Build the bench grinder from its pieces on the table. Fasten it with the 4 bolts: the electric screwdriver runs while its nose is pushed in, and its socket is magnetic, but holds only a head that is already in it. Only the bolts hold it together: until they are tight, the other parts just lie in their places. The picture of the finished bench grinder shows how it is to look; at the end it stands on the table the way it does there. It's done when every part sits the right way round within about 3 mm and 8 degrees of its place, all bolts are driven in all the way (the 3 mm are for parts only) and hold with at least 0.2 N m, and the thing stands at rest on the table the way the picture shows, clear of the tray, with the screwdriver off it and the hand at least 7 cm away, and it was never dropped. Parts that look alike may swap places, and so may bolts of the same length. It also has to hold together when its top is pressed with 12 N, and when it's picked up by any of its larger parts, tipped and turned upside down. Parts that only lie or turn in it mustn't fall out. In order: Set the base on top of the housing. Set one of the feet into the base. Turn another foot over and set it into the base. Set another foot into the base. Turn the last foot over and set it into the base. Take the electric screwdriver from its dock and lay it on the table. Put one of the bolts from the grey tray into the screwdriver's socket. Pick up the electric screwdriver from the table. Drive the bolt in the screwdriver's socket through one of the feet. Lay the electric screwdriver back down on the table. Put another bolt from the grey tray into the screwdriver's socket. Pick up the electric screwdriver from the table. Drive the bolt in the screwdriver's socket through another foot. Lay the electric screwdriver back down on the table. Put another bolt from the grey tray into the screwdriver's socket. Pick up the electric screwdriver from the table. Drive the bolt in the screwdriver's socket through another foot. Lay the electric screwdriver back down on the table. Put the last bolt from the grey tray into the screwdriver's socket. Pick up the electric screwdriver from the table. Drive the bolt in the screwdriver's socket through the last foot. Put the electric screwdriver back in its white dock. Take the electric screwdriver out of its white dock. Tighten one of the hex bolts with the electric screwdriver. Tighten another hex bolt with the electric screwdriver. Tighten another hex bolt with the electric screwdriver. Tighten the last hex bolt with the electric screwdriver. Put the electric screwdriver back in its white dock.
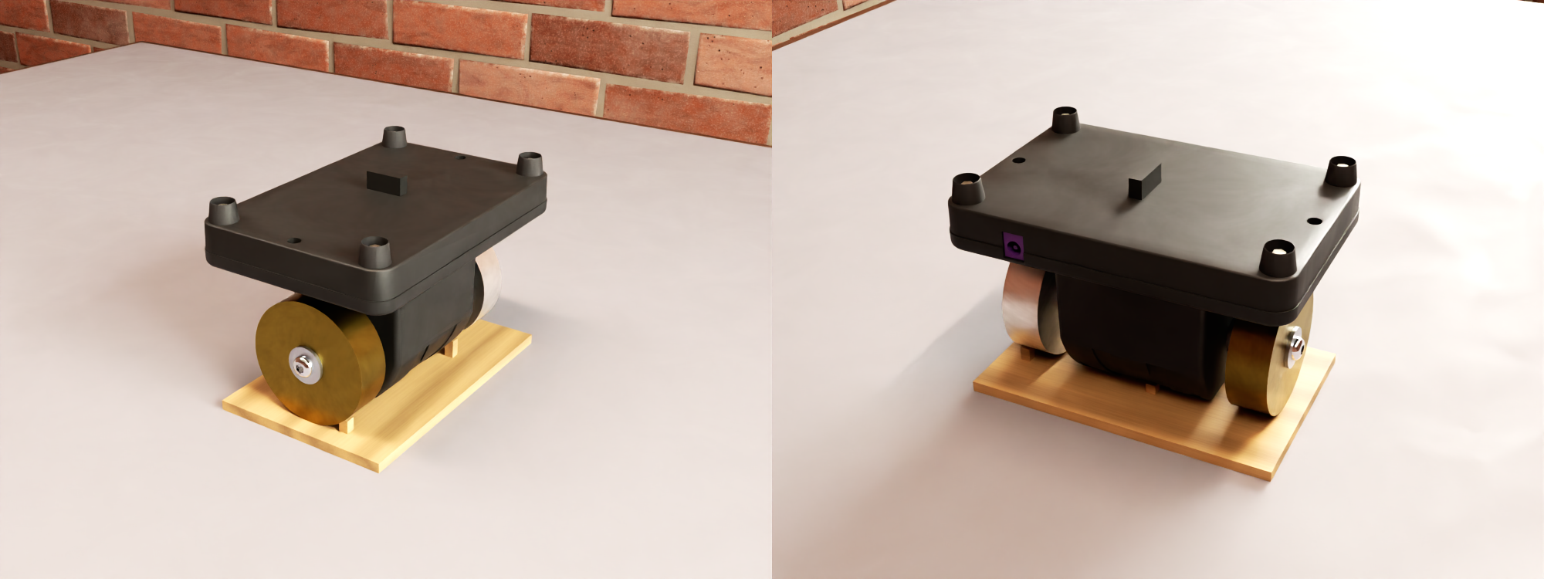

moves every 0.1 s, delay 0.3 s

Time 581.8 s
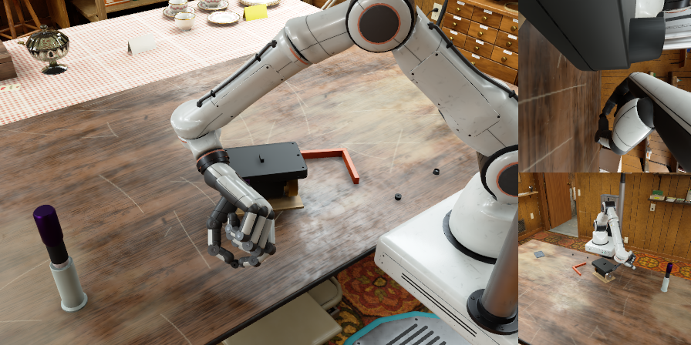C537 R489678419479573436595500469000t524550655i526580657m509562597r486559586l470557578e551566446

R518484526514503491500
R519488528515504490500
R518491527515504490500
R518491526515504491500
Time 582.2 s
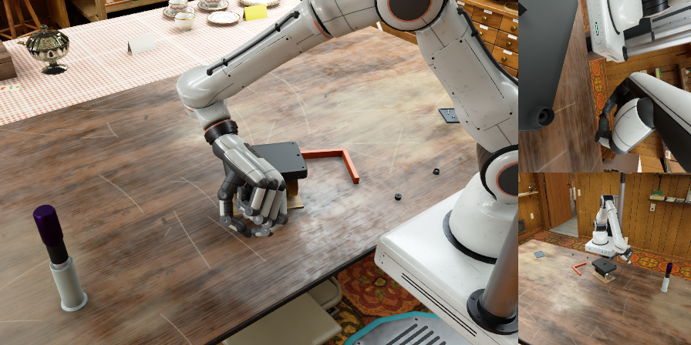C537 R495669428483585450594498465000t524550655i526580657m509562597r486559586l470557578e558559445

R518491526515505491500
R518491526515505491500
R517492525515505491500
R517492525516505491500
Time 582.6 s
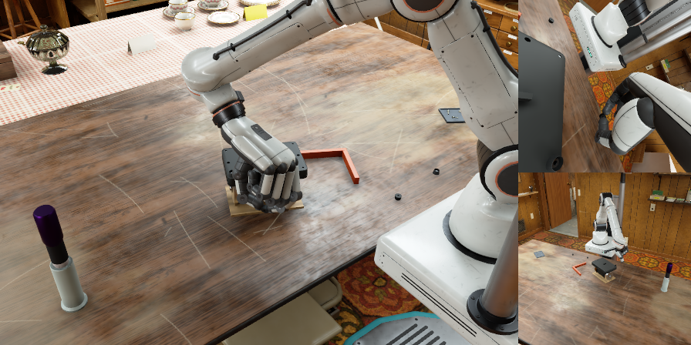C537 R504666441493595471591494458000t524550655i526580657m509562597r486559586l470557578e563556445

R517492525516505491500
R517492524515505492500
R517493524515505492500
R516493523516505492500
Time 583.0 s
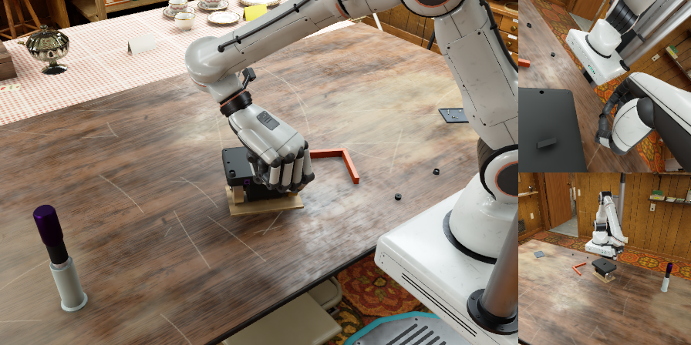C537 R513662455506600496585492448000t524550655i526580657m509562597r486559586l470557578e566554444

R514493522516505492500
R513494520515505493500
R512498517513504494500
R510501512510502496500
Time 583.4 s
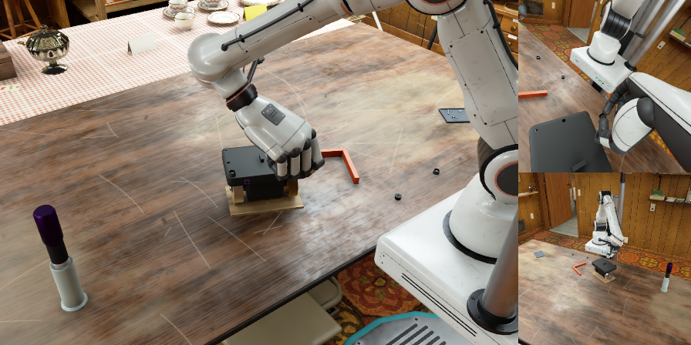C537 R520659467519597518580495440000t524550655i526580657m509562597r486559586l470557578e567553444

R506505507506501497500
R503506503504500499500
R501506501502500500500
R501504500
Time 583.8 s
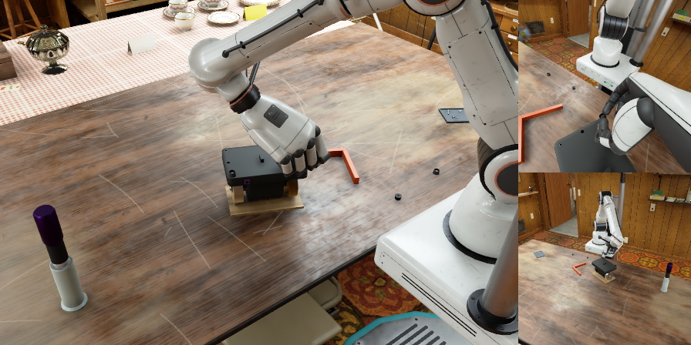C537 R524659473526592530577499436000t524550655i526580657m509562597r486559586l470557578e566553445

hold
hold
hold
hold
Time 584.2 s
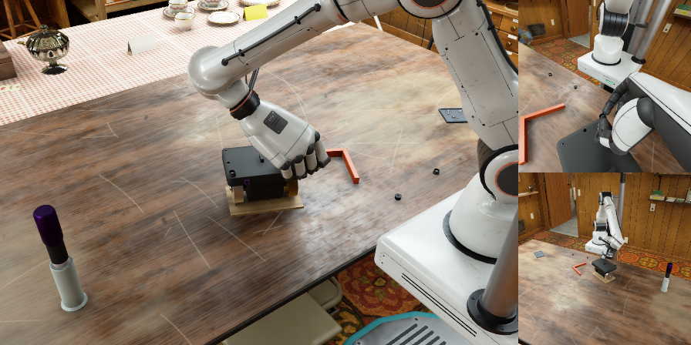C537 R524662474527591533577500436000t524550655i526580657m509562597r486559586l470557578e565555445

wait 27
R501500500499500499500
R501501500
R501502500499501499500
R501502500499501499500
R501502501499500499500
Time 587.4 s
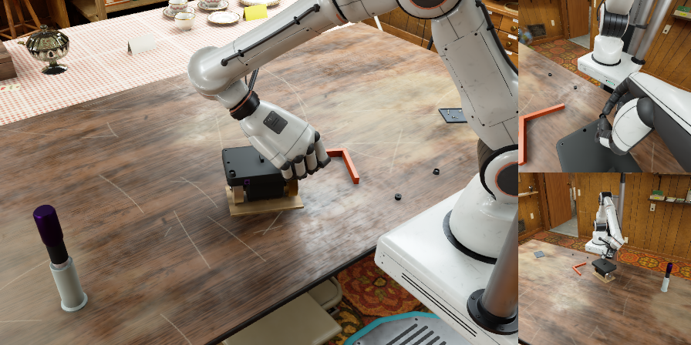C537 R524662473528591532577499436000t524550655i526580657m509562597r486559586l470557578e564555445

hold
hold
hold
hold
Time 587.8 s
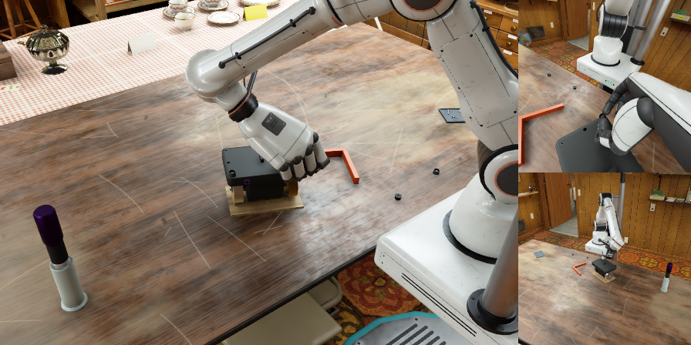C537 R524663474530591530576497436000t524550655i526580657m509562597r486559586l470557578e563556446

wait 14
Rt500502500i500498499
Rt500501500i500499500
Rt500499500i500501500
Rt500498500i500502500
Rt500497500i500503500
Rt500495500i499506500m500500502r500499502l500499502
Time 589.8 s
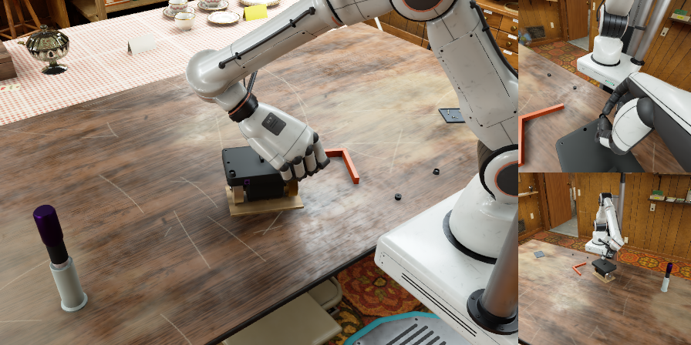C537 R525663474529591530576497436000t524550655i526580657m509562597r486559586l470557578e563556446

Rt500497499i499506499m500500503r500498504l500499503
Rm500499505r500498504l501498504
Ri500501500m500499505r500500503l501500502
Rm500500503r500500503l501500503
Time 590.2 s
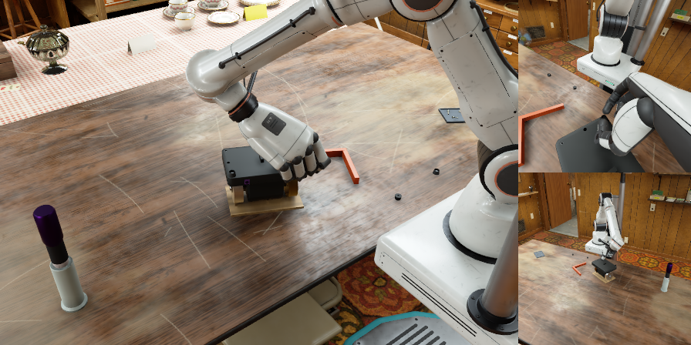C537 R525663474530591530576497436006t524546655i525586657m509562598r486558587l469556579e563556446

Rm499501503r500500503
Rr500500502l500500502
hold
hold
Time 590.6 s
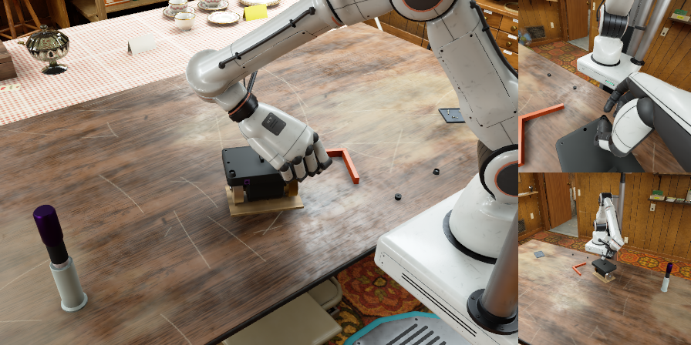C537 R525663474530591530576497436008t524545654i525588657m509561603r486557592l470555583e563556446

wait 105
R501498500
R501495500
R504492500
R508491502499502501500
R515493506497505501500t500498501i499502500
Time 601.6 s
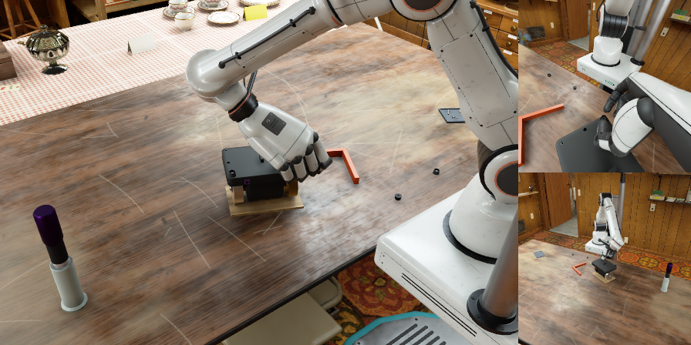C537 R524662474530591530576497436008t524545654i525588657m508561605r486557593l469556585e563556446

R524496511496508501500
R533502515495511501500t500498500
R540507517495514502500
R542511518495516503500
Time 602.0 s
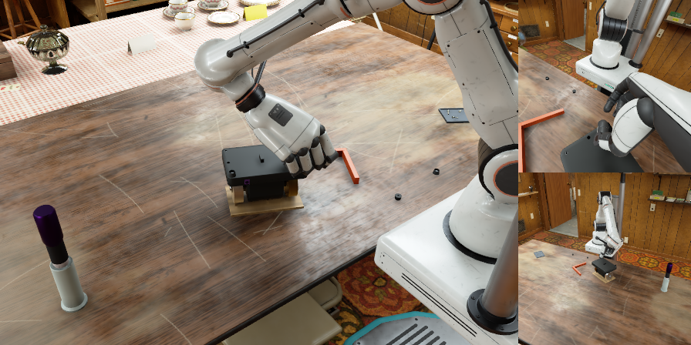C537 R531659476530592525572495431010t524544655i525590657m508562605r486557593l469556585e568553447

R543512519495517504500
R542511518496517505500
R542510517497517505500
R541510516498517505500
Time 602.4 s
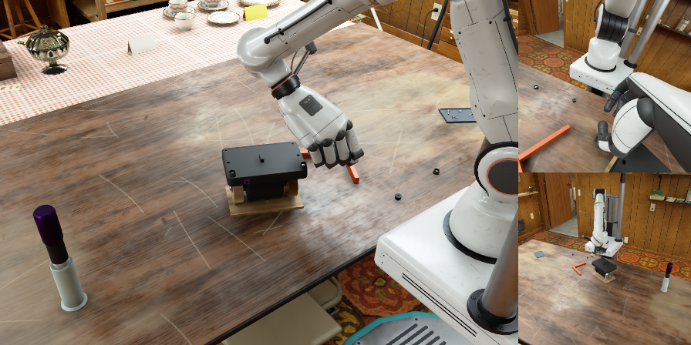C537 R549664483530595510554492416011t524543655i525590657m508562605r486557593l469556585e578549454

R540510515498517505500
R539510514499517505500
R538510514501517504500
R538509514502518504500
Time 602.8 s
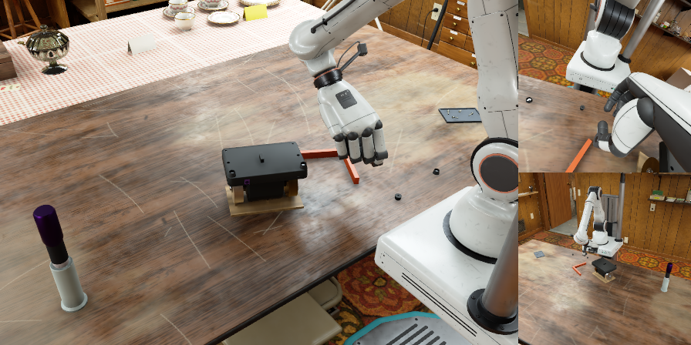C537 R564669489524597500533492406012t524543655i525590657m508562605r486557593l469556585e587547457

R537509514502518505500
R537509514502517505500
R536509513503517504500
R537510512505517504500
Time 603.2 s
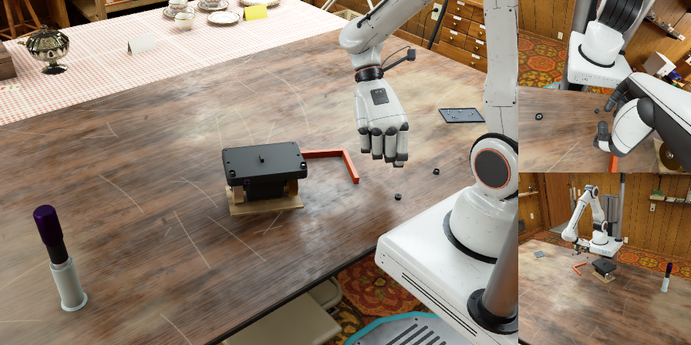C537 R580674495515599495506494400012t524543655i525590657m508562605r486557593l469556585e597546461

R538510513506517504500
R537511512505516503500
R533512511505514502500
R526513509505510501500
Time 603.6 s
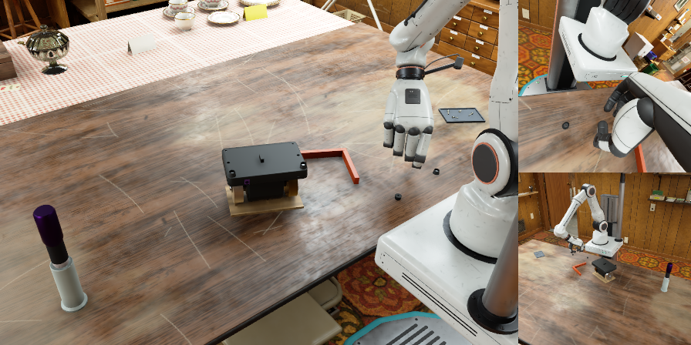C537 R596679501506600496479497402012t524543655i525590657m508562605r486557593l469556585e606545463

R518513507504507501500
R510511504503504500500
R504509501
R500505499
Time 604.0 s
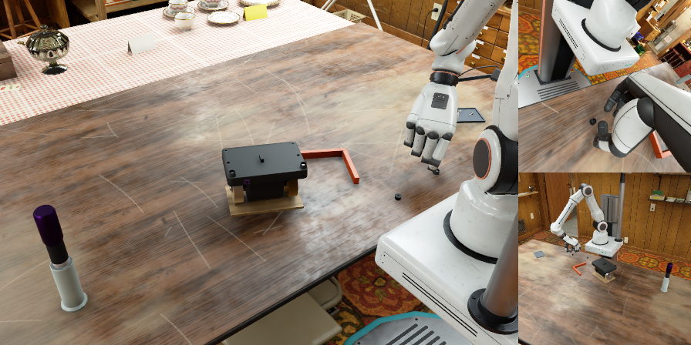C537 R610685506501600502458502409012t524543655i525590657m508562605r486557593l469556585e615546466

hold
hold
R500500500
R500500500
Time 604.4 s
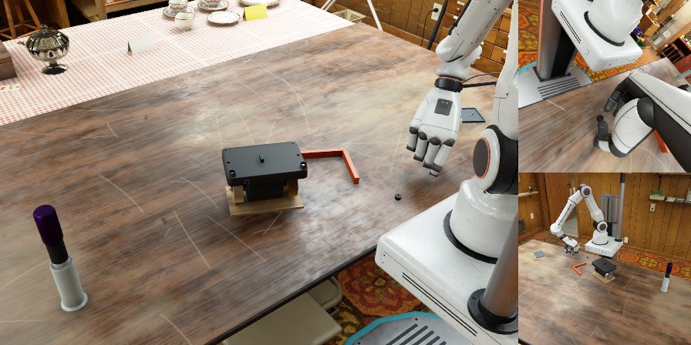C537 R611688506501600503457503410012t524543655i525590657m508562605r486557593l469556585e615547467

hold
hold
hold
hold
hold
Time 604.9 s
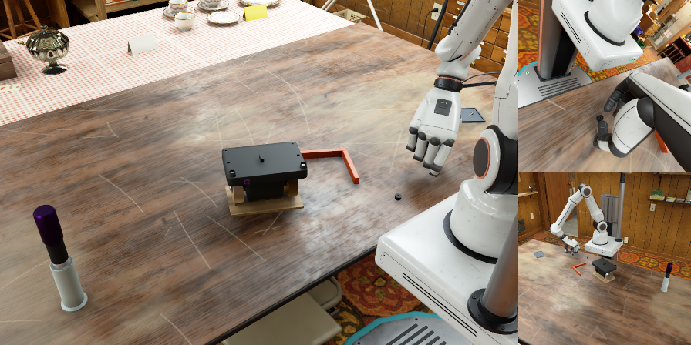C537 R611688506502600503458504410012t524543655i525590657m508562605r486557594l469556585e615547467

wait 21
R500501499
R500503499
R500505498
R501505498
R501505499
R500505500
R500504500
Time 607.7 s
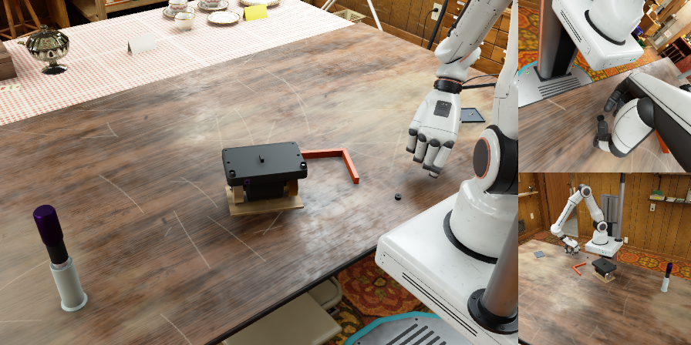C537 R611690506502600503458504409012t524543655i525590657m508562605r486557594l469556585e615547468

R500502499
R500501499
R500500500
hold
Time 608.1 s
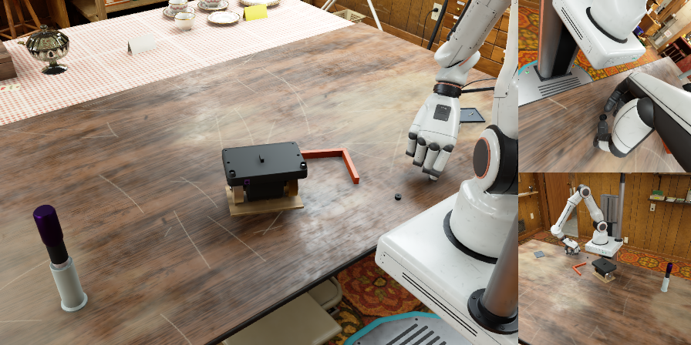C537 R611692506502600503458504409012t524543655i525590657m508562605r486557594l469556585e615548469

Rt500506500i500495500
hold
Ri500495500
Rt500502500i501495500
Rt500502500i501495500
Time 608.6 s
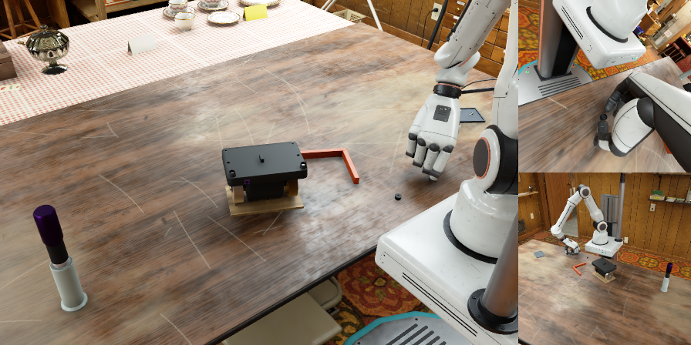C537 R611692506502600503458504410007t524546655i525588657m509561605r486557593l469556585e615548469

Rt500502500i501494500
Rt500503500i500494500
Rt500499499i500499499
Rt501500499i500499499m500500499r500500498l501500498
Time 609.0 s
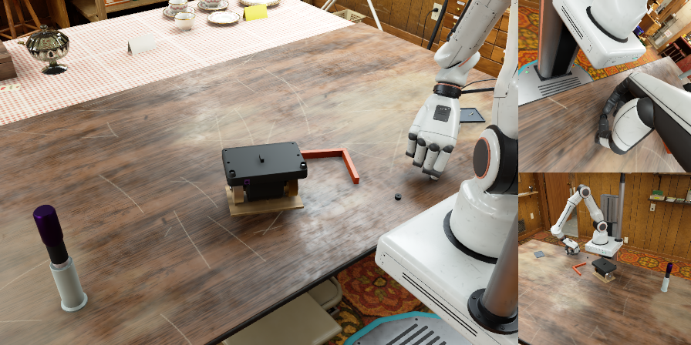C537 R611692506502600503458504410000t524550655i526582657m508561605r486557594l469556585e615548469

Rm500500497r500501497l501500497
Rt500503499i500498499m500500496r500501497
Rt500502500r500501498l500501498
R500499499m500500498r500500498
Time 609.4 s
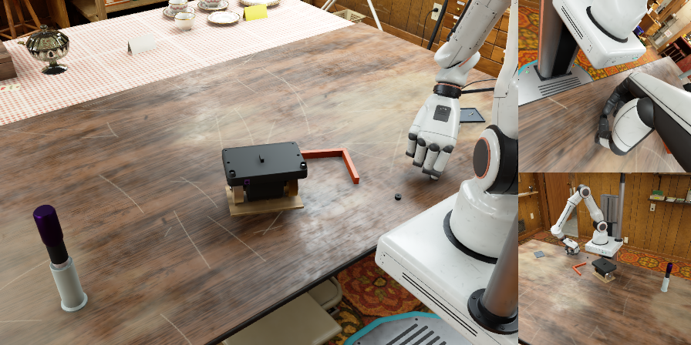C537 R611692506502600503458504410000t525549654i526581657m509561604r486557592l470556583e615548469

R500497499
R500495500
R500495500l501500499
R500497499t500502499
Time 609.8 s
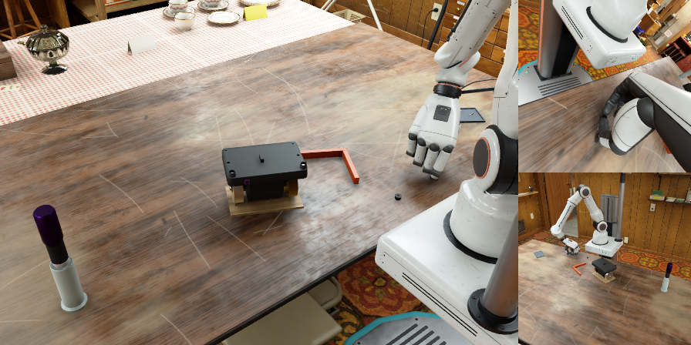C537 R611692506502600504458504410000t524550655i526580657m509562600r486558589l470557581e615548469

R500498499
hold
hold
hold
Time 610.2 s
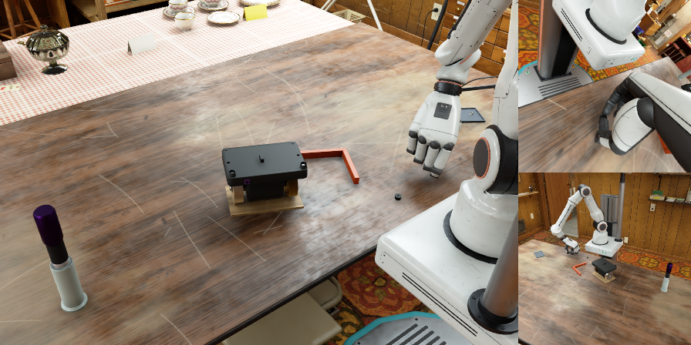C537 R611690506502600504458504410000t524550654i526580657m509562600r486558589l470557580e615547468

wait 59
R500499500
R500496499
R498492499500498500500
R493489499499495501500
R486487499499492501500
R479487497500488500500
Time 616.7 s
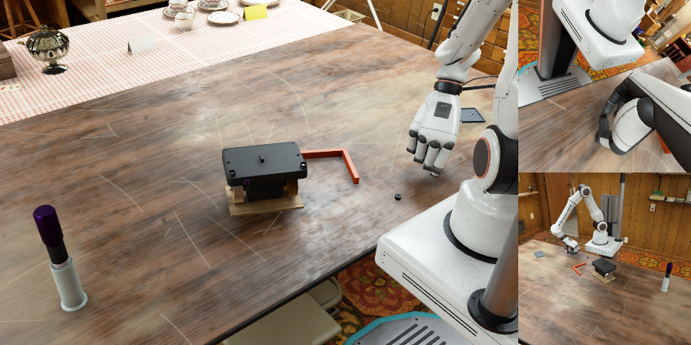C537 R611689506502600503458504409000t524550654i526580657m509562600r486558589l470557580e615547467

R474487496500485500500
R471489496499483501500
R468490496499482502500
R468490496499482502500
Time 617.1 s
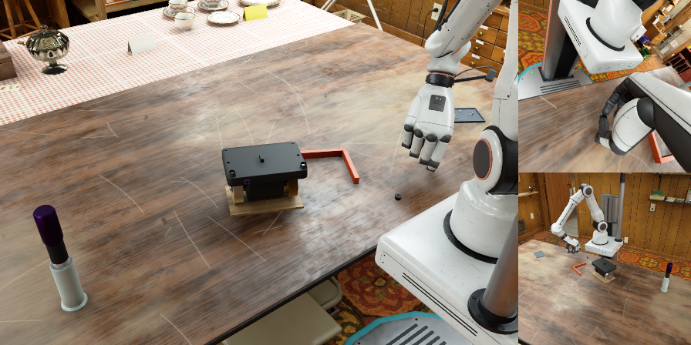C537 R604683505501600503472503404000t524550654i526580657m509562600r486558589l470557580e610545463

R468489496499482501500
R468490496500482501500
R467490496500481502500
R467490496499482502500
